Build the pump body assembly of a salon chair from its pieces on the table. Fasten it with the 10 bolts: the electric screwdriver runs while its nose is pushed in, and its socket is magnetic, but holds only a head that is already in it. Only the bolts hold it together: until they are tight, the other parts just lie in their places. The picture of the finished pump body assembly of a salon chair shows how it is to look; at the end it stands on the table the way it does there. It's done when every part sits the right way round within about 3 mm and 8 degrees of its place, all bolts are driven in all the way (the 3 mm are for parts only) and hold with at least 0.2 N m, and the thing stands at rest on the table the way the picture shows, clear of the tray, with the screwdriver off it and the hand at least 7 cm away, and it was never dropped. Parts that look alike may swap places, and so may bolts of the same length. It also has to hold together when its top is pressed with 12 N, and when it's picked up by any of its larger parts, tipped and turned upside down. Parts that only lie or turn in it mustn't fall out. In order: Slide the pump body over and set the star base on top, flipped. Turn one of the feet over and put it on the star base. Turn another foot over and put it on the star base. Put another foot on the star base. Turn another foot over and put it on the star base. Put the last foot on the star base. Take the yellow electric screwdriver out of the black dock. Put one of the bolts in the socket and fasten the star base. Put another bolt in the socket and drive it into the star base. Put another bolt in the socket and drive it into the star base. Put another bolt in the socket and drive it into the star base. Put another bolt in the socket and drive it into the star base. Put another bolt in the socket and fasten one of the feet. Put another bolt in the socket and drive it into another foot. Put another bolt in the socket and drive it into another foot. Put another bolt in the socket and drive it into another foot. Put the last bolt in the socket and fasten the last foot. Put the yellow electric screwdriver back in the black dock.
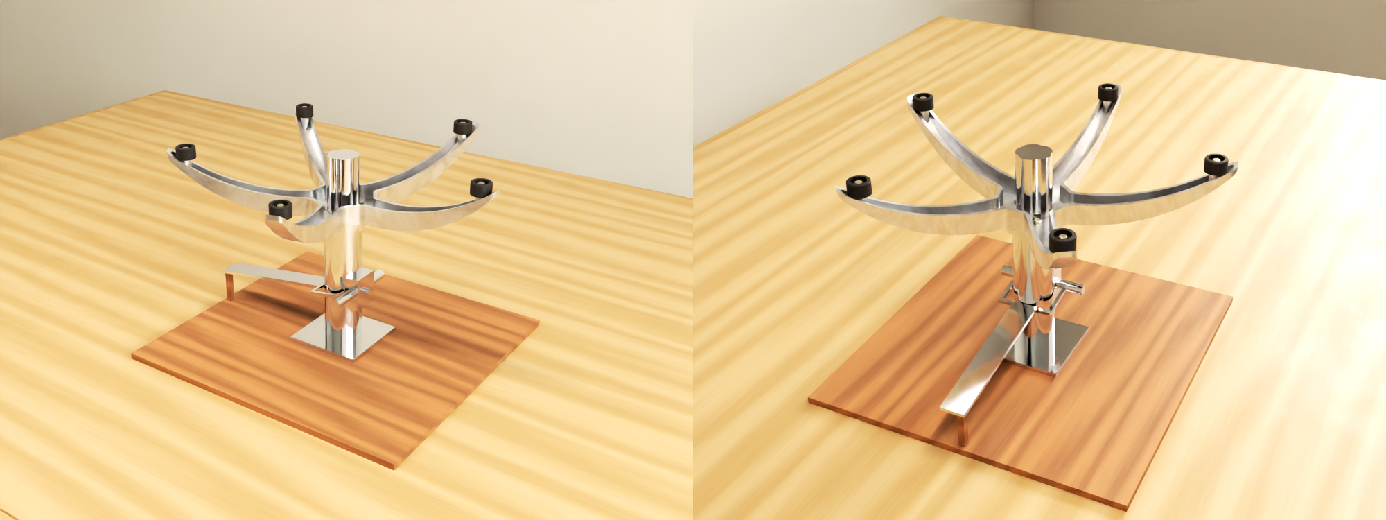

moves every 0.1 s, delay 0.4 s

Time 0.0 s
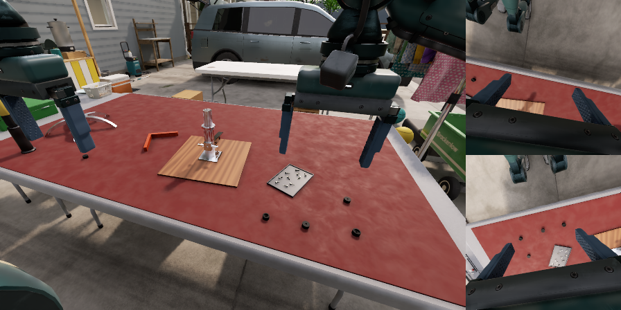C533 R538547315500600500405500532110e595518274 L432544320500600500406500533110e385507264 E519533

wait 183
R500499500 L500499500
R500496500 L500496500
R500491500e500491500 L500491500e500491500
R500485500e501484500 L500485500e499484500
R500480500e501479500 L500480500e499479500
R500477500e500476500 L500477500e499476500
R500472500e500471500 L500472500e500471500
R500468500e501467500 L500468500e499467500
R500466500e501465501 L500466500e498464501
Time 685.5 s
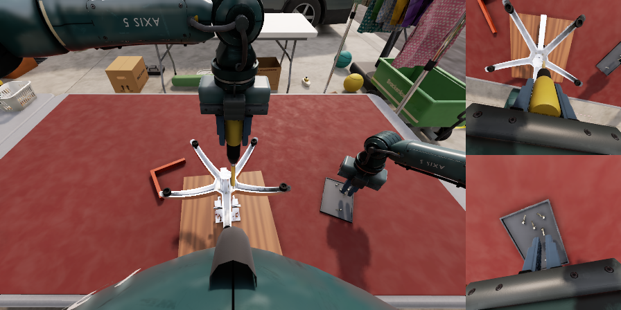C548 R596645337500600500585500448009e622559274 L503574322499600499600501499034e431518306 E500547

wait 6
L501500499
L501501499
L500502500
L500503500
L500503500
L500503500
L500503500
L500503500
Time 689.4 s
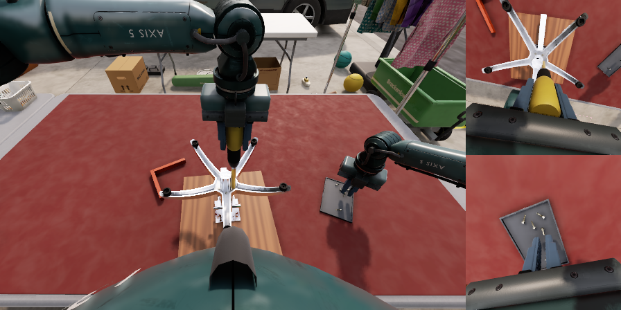C548 R596645338500600500585500448009e622559274 L503577322499600500600501499034e431520306 E500547

hold
hold
L500504499
hold
hold
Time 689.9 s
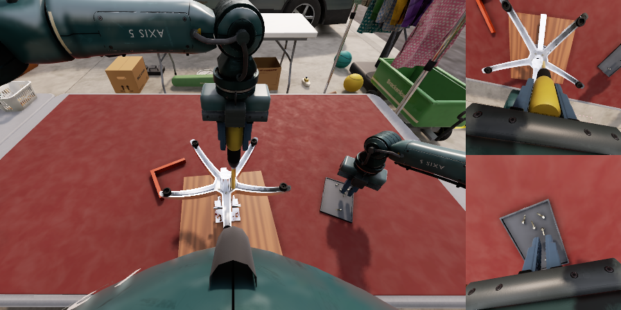C548 R596645338500600500585500448009e622559274 L503577322499600500600501499034e431520306 E500547

L500503500
hold
hold
L500504500
hold
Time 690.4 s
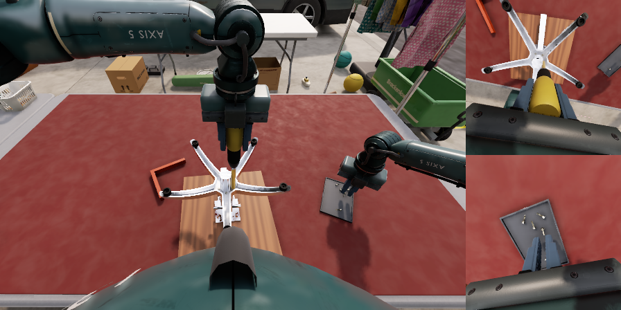C548 R596645338500600500585500448009e622559274 L503577322499600500600501499034e431520306 E500547

hold
hold
hold
hold
L500504500
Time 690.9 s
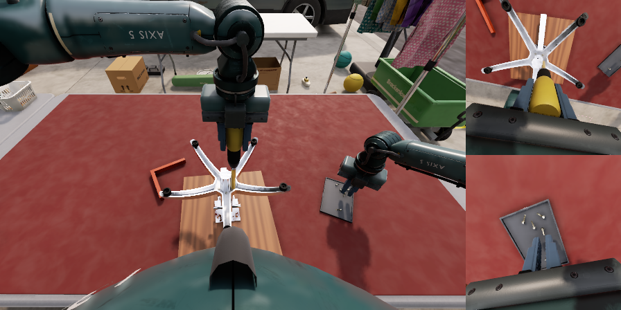C548 R596645338500600500585500448009e622559274 L503577322499600500600501499034e431520306 E500547

hold
hold
hold
hold
hold
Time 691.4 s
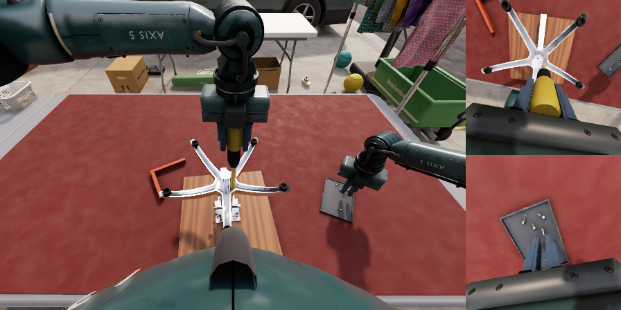C548 R596645338500600500585500448009e622559274 L503578322499600500600501499034e431520306 E500547

L500504500
hold
hold
hold
hold
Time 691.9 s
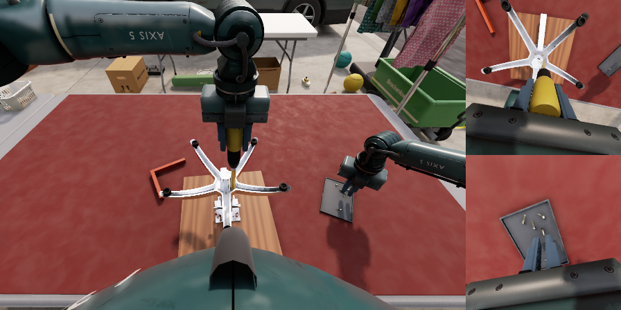C548 R596645338500600500585500448009e622559274 L503578322499600500600501499034e431520306 E500547

L500504499
hold
hold
hold
hold
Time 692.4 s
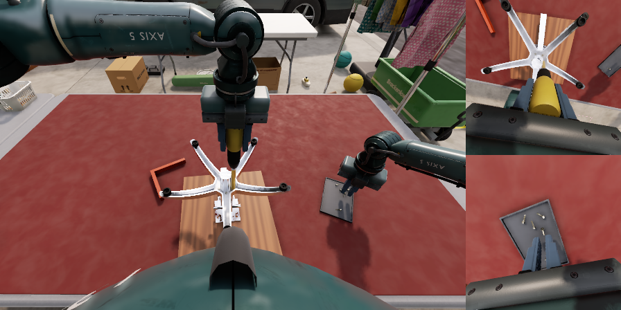C548 R596645338500600500585500448009e622559274 L503578322499600500600501499034e431520307 E500547

L500504500
hold
hold
hold
hold
